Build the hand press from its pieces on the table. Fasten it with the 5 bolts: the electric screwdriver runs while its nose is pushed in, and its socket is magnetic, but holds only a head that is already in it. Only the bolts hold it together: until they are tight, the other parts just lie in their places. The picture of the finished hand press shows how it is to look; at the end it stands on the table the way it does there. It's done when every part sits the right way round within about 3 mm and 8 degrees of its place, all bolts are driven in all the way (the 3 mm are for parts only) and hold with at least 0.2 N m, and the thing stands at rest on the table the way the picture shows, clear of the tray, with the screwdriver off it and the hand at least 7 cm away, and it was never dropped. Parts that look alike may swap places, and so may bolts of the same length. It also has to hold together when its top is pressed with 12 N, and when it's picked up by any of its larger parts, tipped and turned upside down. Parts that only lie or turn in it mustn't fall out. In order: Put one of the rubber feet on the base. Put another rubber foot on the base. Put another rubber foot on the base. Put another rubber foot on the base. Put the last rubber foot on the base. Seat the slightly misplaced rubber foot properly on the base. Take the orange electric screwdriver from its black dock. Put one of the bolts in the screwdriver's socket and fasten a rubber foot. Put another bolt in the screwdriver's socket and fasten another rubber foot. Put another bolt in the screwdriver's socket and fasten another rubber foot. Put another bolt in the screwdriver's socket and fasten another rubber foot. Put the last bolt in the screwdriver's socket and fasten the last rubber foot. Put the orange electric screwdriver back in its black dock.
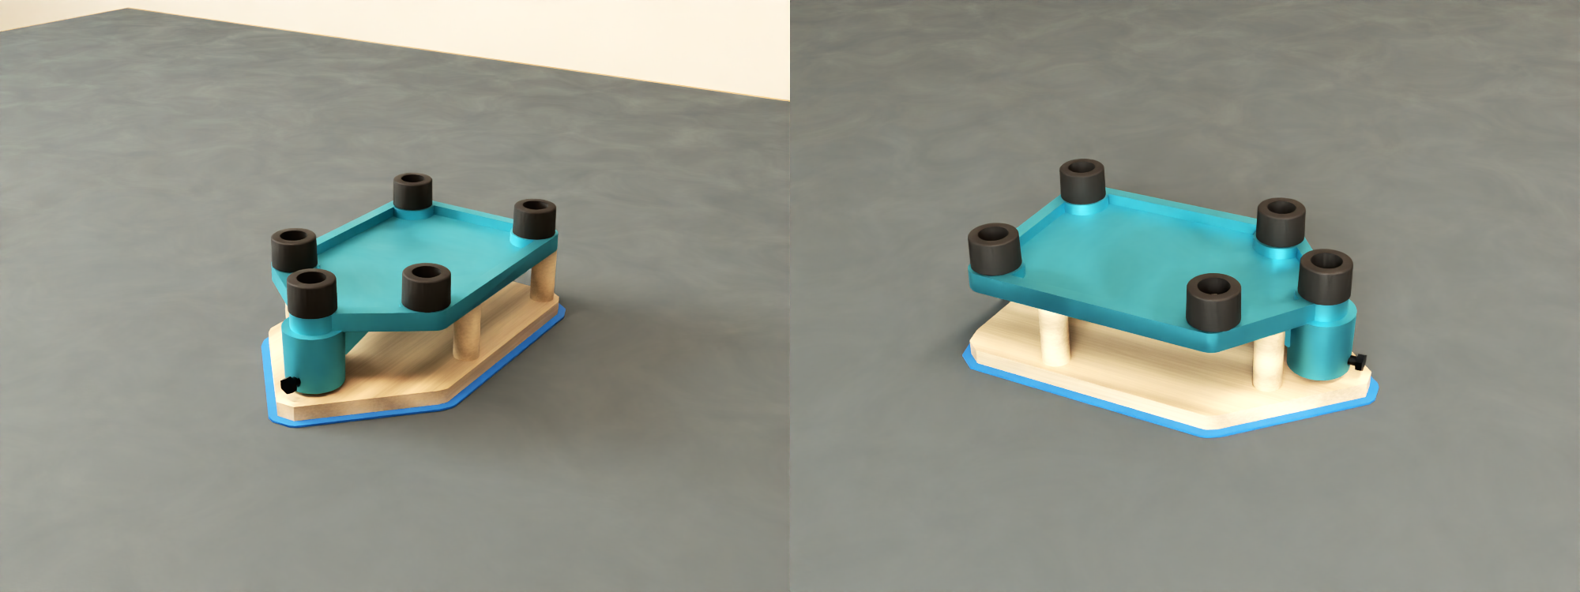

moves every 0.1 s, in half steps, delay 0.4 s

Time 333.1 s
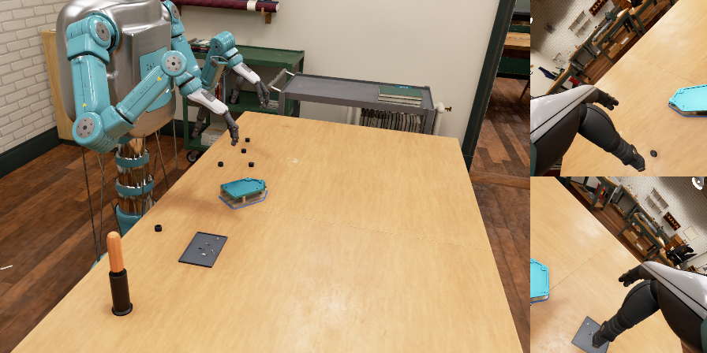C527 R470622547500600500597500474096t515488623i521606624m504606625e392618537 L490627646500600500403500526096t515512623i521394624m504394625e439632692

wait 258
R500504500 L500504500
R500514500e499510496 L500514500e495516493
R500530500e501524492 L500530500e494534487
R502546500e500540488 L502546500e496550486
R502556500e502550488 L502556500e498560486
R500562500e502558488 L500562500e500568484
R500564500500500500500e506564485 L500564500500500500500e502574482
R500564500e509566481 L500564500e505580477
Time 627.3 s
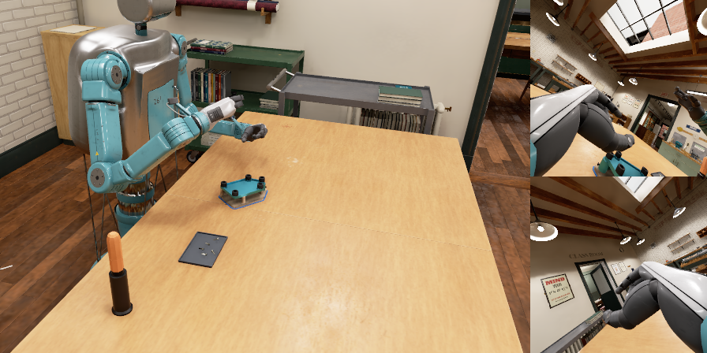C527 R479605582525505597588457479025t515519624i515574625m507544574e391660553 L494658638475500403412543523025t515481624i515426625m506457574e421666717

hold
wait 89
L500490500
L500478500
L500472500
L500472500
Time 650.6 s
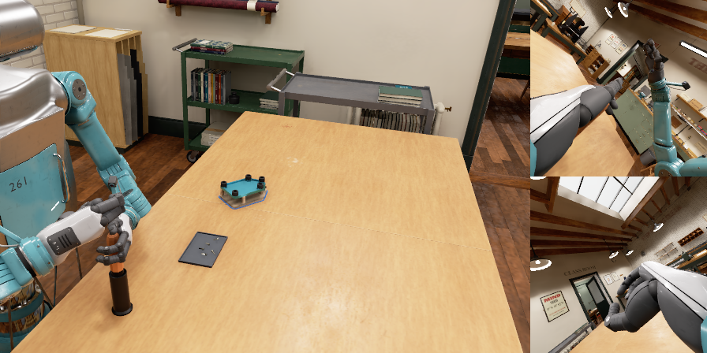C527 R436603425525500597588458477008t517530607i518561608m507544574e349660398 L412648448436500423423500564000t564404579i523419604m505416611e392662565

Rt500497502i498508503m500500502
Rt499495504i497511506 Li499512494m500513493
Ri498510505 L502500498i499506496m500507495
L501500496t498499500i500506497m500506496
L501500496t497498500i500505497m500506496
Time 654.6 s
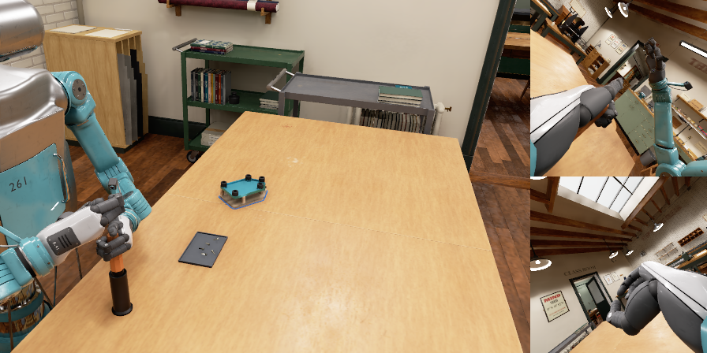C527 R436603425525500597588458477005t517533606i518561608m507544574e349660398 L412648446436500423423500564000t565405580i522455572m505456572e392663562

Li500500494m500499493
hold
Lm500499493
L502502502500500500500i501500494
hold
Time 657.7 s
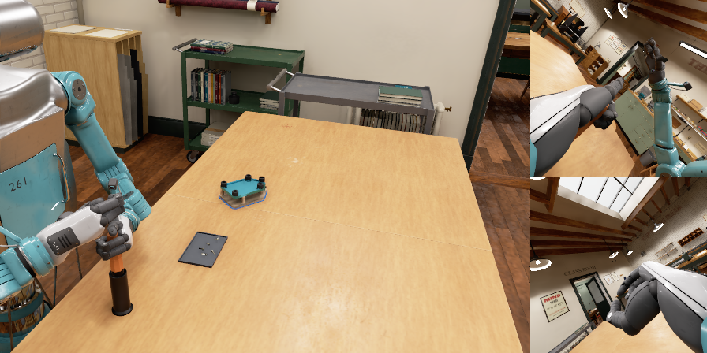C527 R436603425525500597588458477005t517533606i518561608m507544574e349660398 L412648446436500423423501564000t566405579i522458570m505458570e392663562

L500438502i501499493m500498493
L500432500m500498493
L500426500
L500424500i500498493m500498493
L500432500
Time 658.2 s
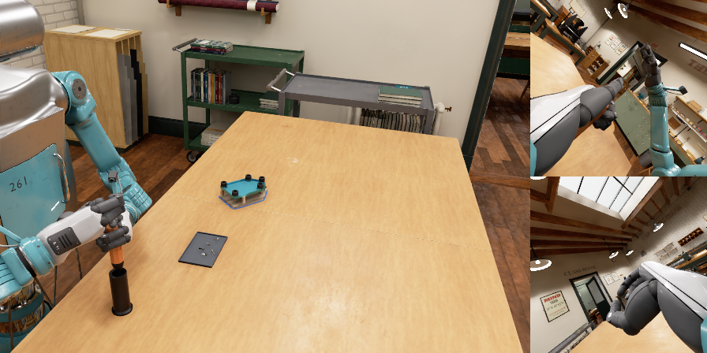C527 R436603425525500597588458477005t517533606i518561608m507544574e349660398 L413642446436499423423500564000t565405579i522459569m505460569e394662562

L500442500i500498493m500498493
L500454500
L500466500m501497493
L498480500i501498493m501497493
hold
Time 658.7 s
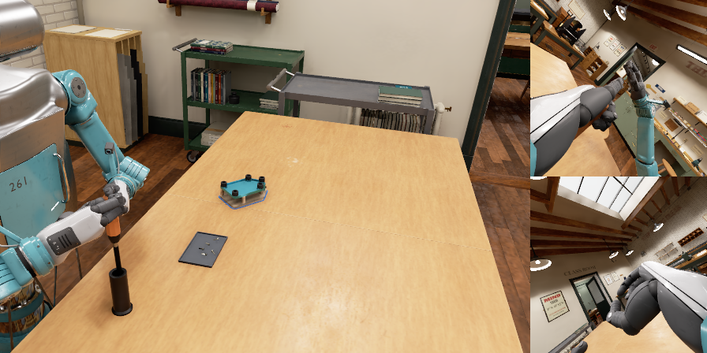C527 R436603425525500597588458477005t517533606i518561608m507544574e349660398 L412622446436499423423500564000t565405579i522461568m505461567e401661556

Lm500497493
Li500498493m500497493
Lm500497492
hold
Li501497493 B500502500
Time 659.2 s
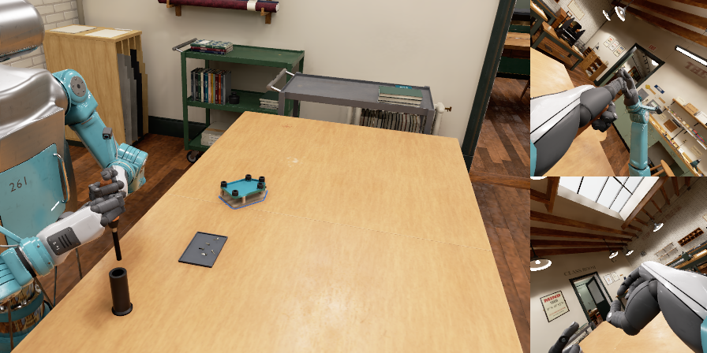C527 R436603425525500597588458477005t517533606i518561608m507544574e349660398 L412616446436500423423500564000t565405579i522462567m505463566e402660554

Li501497493m501496492 B500510500
B501524500
B502538500
Li500497493m500496492 B502549500
B502555500
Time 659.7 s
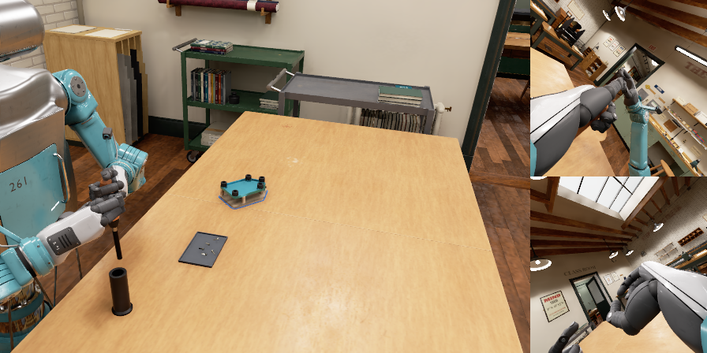C527 R436603425525500597588458477005t517533606i518561608m507544574e349660398 L412616447436500423423500564000t566406579i522463566m505464564e402660554

B502558500
B502555500
B502548500
Lm500496492 B501538499
B501525499
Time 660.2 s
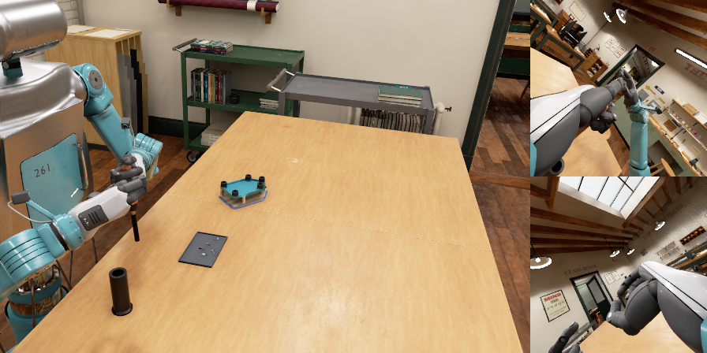C527 R443603449525500597588458477005t517533606i518561608m507544574e357660425 L420616470436500423423500564000t566406579i522464565m505465563e411660581

B501511500
hold
Li501496494
hold
hold
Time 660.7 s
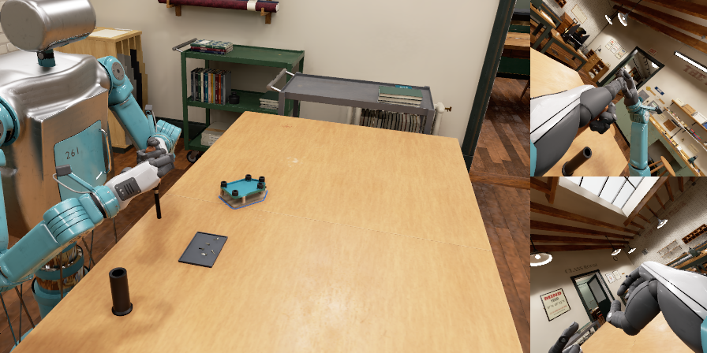C527 R450603470526501597588458477005t517533606i518561608m507544574e362660442 L426616491436499423423500564000t566406579i522464564m504465562e416660598

hold
hold
hold
hold
hold
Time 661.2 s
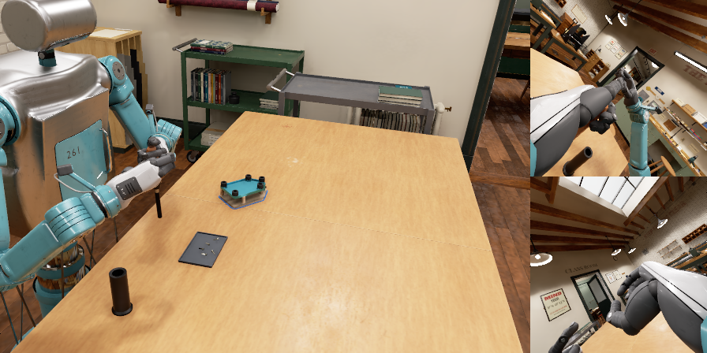C527 R449603469526500597588458477005t517533606i518561608m507544574e362660441 L426616490436499423423500564000t566406579i522464564m504465562e416660598

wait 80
L500498500
hold
hold
L500498500
hold
hold
hold
hold
B500506500
B500515500
B500526500
B500537501
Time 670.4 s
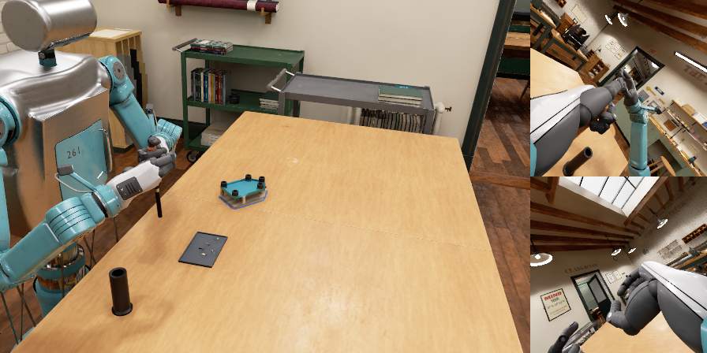C527 R450603469526500597588458477005t517533606i518561608m507544574e362660442 L426616490436500423423500564000t566406579i522464564m504465562e416660598

B500546501
B500553500
B500559500
B500563501
B500565501
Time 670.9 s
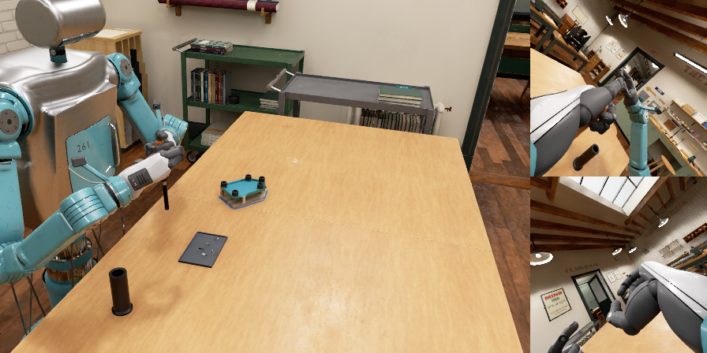C527 R454603484525500597588458477005t517533606i518561608m507544574e367660457 L430616506436500423423500564000t566406579i522464564m504465562e420660613

B500565501
B500564500
B500561500
B500555501
B500548501
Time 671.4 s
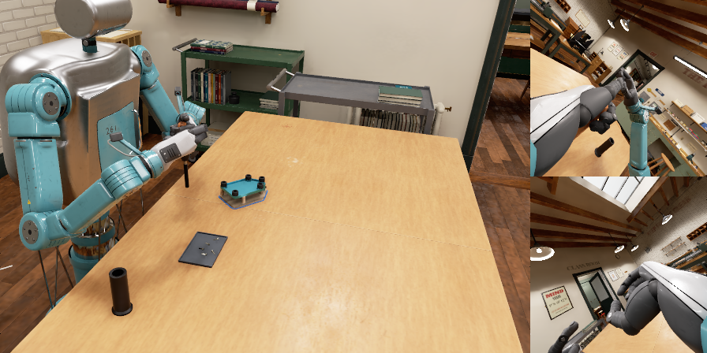C527 R463603519525500597588458477005t517533606i518561608m507544574e376660491 L439616540436500423423500564000t566406579i522464564m504465562e429660647

B500540500
B500531500
B500520500
B500509500
hold
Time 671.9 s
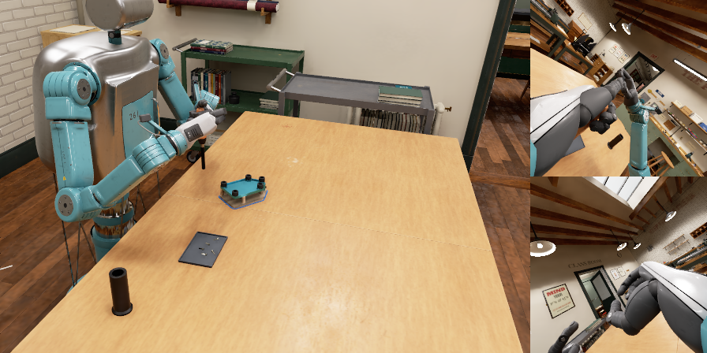C527 R470603547525500597588458477005t517533606i518561608m507544574e383660519 L447616568437499423423500563000t566406579i522464564m504465562e436660675

hold
hold
hold
hold
hold
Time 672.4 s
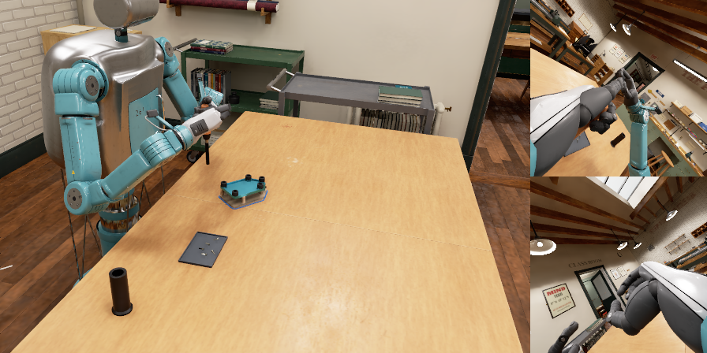C527 R472603552525500597588458477005t517533606i518561608m507544574e385660524 L448616573436500423423500564000t566406579i522464564m504465562e438660680

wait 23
R500504498498498500500t500496501i499504500 L502494498
R501512492494496499500 L509484495500498500500
R502524486488492498500t500496500 L521470489498494500500
R503534479481488496500 L530456484496492499500
R505542475475486495500 L535446479496492499500e542478470
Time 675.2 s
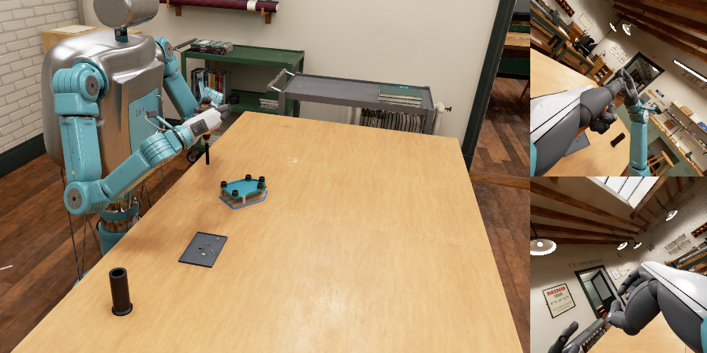C527 R472603552525501597588458478006t517532607i518562608m507544574e385660524 L448615573436500423423500564000t566406579i522464564m504465562e438660680

R504548471473484494500 L541440478496490501500e562464479
R504552469471482494500 L545436478496488501500e568456483
R504556467469480494500 L547434475494488499500e566452483
R504554467469480494500 L541436476494490499500e560450482
R504554469469482494500 L536446481496490501500m501495492e548456485
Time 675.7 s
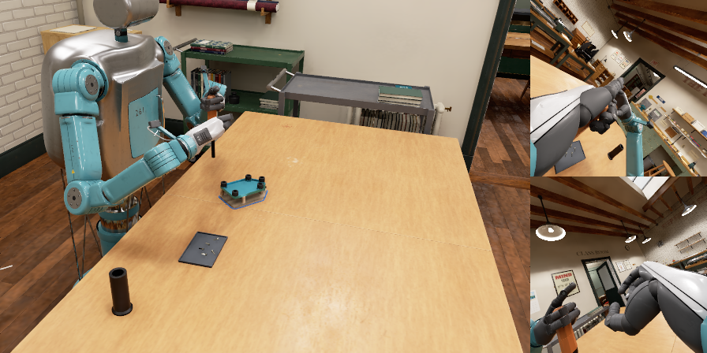C527 R472613546515517597588452495011t517528607i517565608m507544574e388657519 L456604568441496419419502558000t566406579i522464564m504465562e447656673

R504554471469482494500 L528456486498492500500e537464489
R504554471469482494500 L521468489498494500500e525472495
R504554471469482494500 L513478494
R502556471469480494500 L508490499
R504556471469480494500
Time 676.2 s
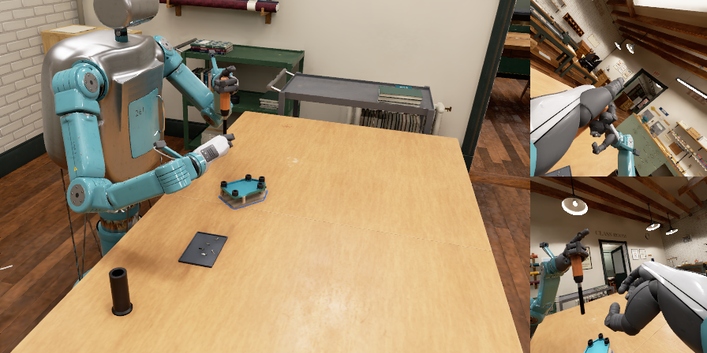C527 R473627539502540592584450521011t517528607i517565608m507544574e392652513 L466590563448493415414504552000t566406579i522464564m505466562e459646670

R504554471469482494500
R504554473469482494500
R504554473467482494500
R504554473467482494500
R504554471469482492500
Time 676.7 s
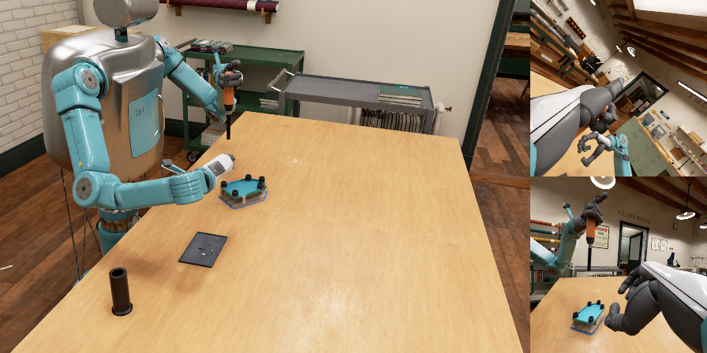C527 R473644530489566575574455550011t517528607i517565608m507544574e400644506 L469586562450492414413504550000t566406579i522464564m505466562e463642669

R504554473469482492500
R502554473469482494500
R502556473469482494500
R502556473469482494500
R502556473469482494500
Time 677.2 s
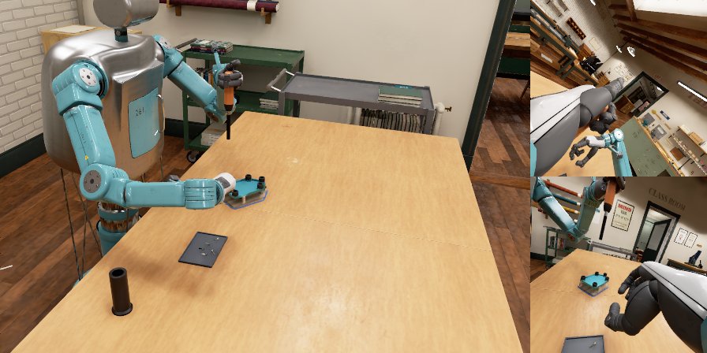C527 R474659522483584551561469573011t517528607i517565608m507544574e406638504 L469586562450492414413505550000t566406579i522464564m505466562e463642669

R503552475469482494500
R503550477473484494500
R502544484479488495500
R500540488488492498500
R499540494494496499500
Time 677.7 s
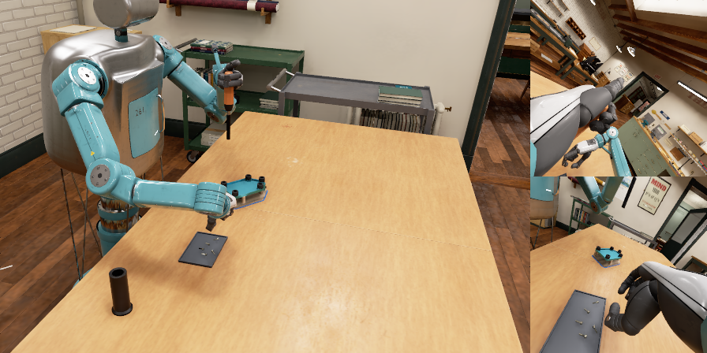C527 R475673514481595526548486587011t517528607i517565608m507544574e410635504 L469586562450492414413505550000t566406579i522464564m505466562e463642669

R500536498
R500528500
R502518500
hold
R500502500
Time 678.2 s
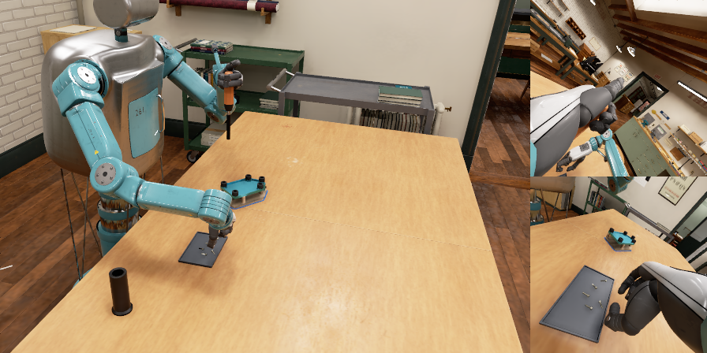C527 R475685510482598512540496591011t517528607i517565608m507544574e412636506 L469586562450492414413504550000t566406579i522464564m505466562e463642669

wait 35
R498502502
R496506503500502500500
R494510503500504500500
R492514503500504500500
R493516505500504500500
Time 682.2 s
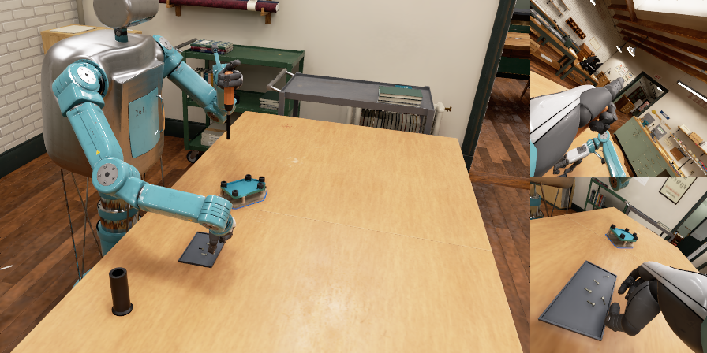C527 R475688510482598512540496591011t517528607i517565608m507544574e412636506 L469586562450492414413505550000t566406579i522464564m505466562e463642669

R491518505500506500500
R491516505500506500500
R491516505500506500500
R494514503
R496514501
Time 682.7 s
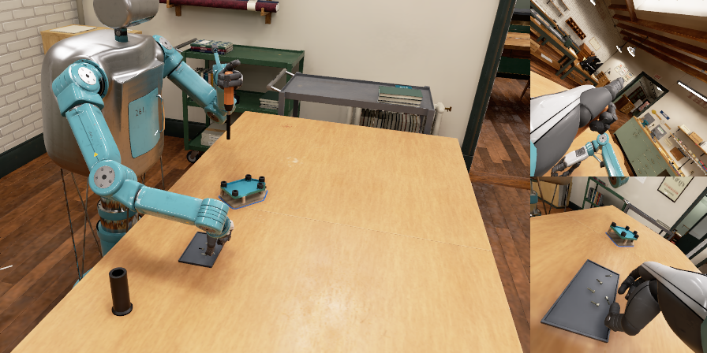C527 R473691511483598512543497590011t517528607i517565608m507544574e409639507 L469586562450492414413505550000t566406579i522464564m505466562e463642669

R498510500
R500508500
R500508500
hold
R500502500
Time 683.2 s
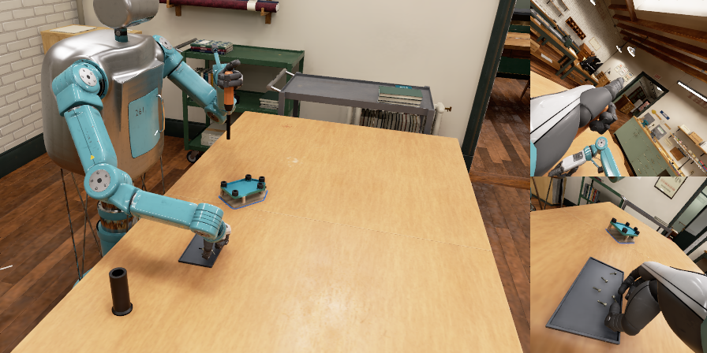C527 R472695512483598513546497588011t517528607i517565608m507544574e407641507 L469586562450492414413505550000t566406579i522464564m505466562e463642669

hold
hold
hold
hold
hold
R500502500
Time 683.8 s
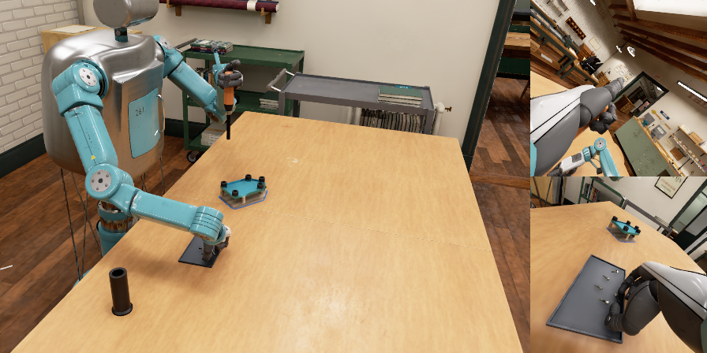C527 R472696512483598513546497589011t517528607i517565608m507544574e407641507 L469586562450492414413505550000t566406579i522464564m505466562e463642669

hold
R500504500
R500504500
hold
R500506502
Ri500499500
R498504500t500503500i501497499m500500499
Rt500505499i501496498m500500497
Rt500506498i501495497
R500502502i500496498m500500497
Rt500503499m500500497
R500502500t500502500i500498500m500500497
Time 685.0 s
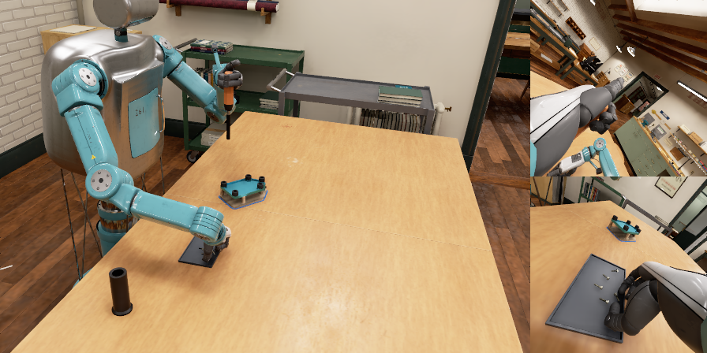C527 R472697512483598512546497589009t518529606i518563607m507544573e407641507 L469586562450492414413505550000t566406579i522464564m505466562e463642669

Rt499497502i499503502m499500500
R500504500t499497502m499500506
Rt500500501i500501501m500500505
Rt500503500i500497500m500500501
Rt501504499i501495499m500500497
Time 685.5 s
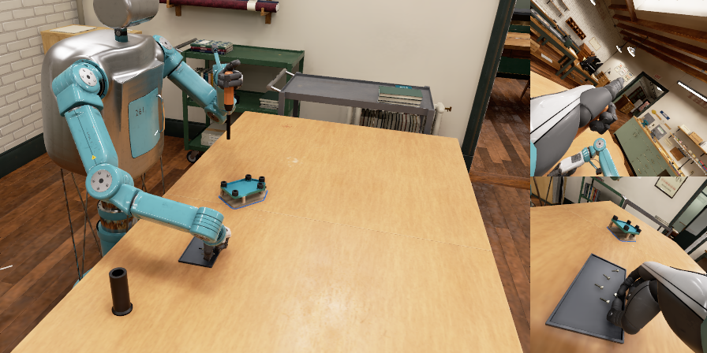C527 R472697512483598513546497589001t518536604i519559605m507544568e407641508 L469586562450492414413505550000t566406579i522464564m505466562e463642669

R500504500
Rt500503499i500497499m500500497
Ri500498500m500500497
Rt500502500i500498500m500500497
Rt500502500i500498500m500500497
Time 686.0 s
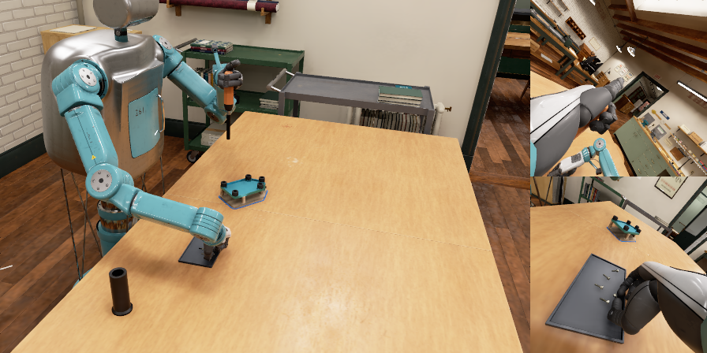C527 R472697512483598513546496589000t518538604i519557606m506543571e407641508 L469586562450492414413505550000t566406579i522464564m505466562e463642669

Rt500502500i500498500m500500497
R500502500t500502500i500498500m500500497
hold
R500504500t500501500i500499500m500501498
Rt500500501m500501499
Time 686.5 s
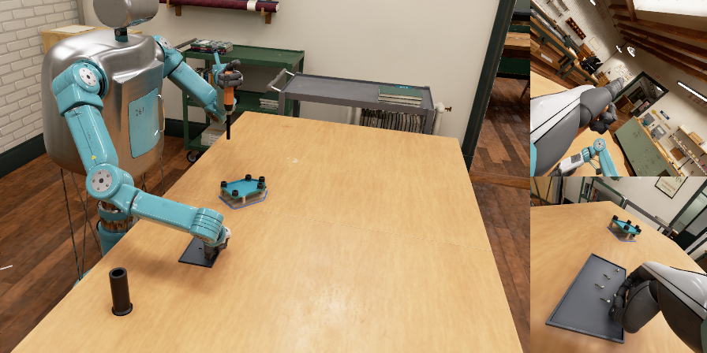C527 R472697512483598513546496589000t518540604i519554606m506544566e407641508 L469586562450492414413505550000t566406579i522464564m505466562e463642669

Rt500501501m500501501
Rm500500502
R500502500m500500503
Rt500501500i500498500
R500504500
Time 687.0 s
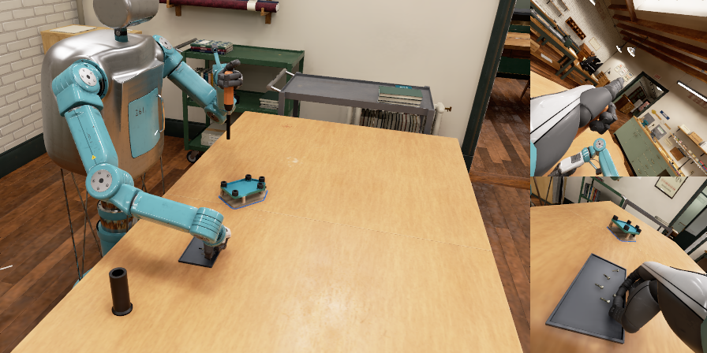C527 R472697512483598513546497589000t518540604i519554606m506544563e407641508 L469586562450492414413505550000t566406579i522464564m505466562e463642669

hold
Rt500502500m500500501
hold
hold
Re504516516
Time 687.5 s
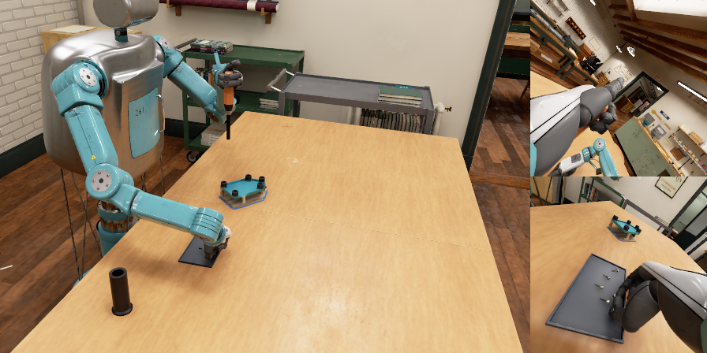C527 R472697512483598513546497589000t518541605i519554607m506544566e407641508 L469586562450492414413505550000t566406579i522464564m505466562e463642669

hold
R500504500
hold
R500502500
hold
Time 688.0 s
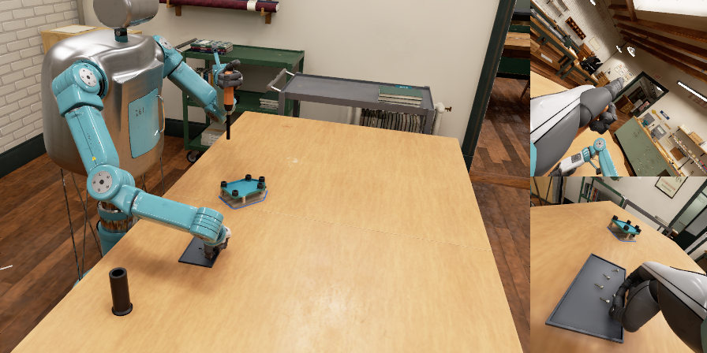C527 R472697512483598513546496589000t518541605i519554607m506544567e408643509 L469586562450492414413505550000t566406579i522464564m505466562e463642668

Ri501497498
hold
hold
Rt499502499i500497499
hold
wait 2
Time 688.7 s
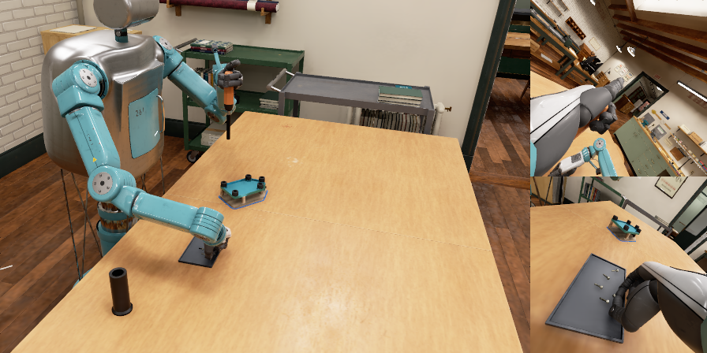C527 R472697512483598513546497589000t519541605i519554607m506544567e408643509 L469586562450492414413505550000t566406579i522464564m505466562e463642668

hold
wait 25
R500498500
R500494500
R498490500i501497498
R498488500t501503499i501496498m500500499
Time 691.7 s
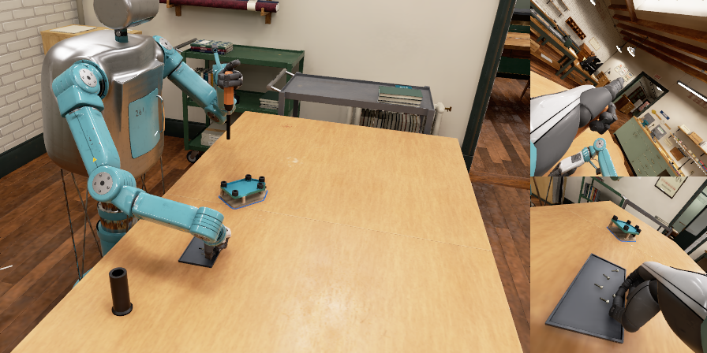C527 R472697512483598513546497589000t518541605i519554607m506544567e408643509 L469586562450492414413505550000t566406579i522464564m505466562e463642668

R500486500t501504498
R500472502i501495497m500500498
R501452504m500500497
R499448510504502501500t500505498
R500458518511506505500m500501498
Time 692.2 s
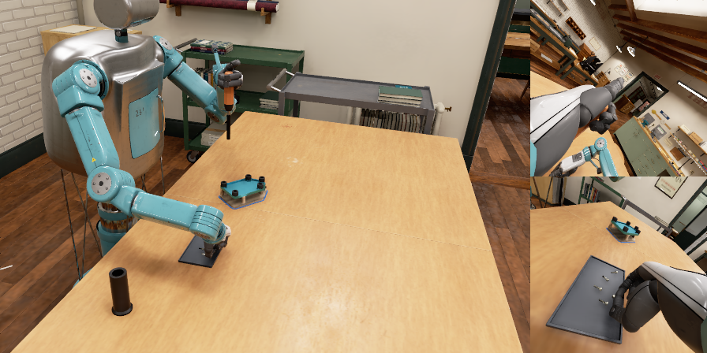C527 R472695512483598513546497589000t518541605i519554607m506544566e407642509 L469586562450492414413505550000t566406579i522464564m505466562e463642668

R501474524517512508500
R502486526524516511500
R502492528528518512500
R502494530528518514500
R503494534528518514500
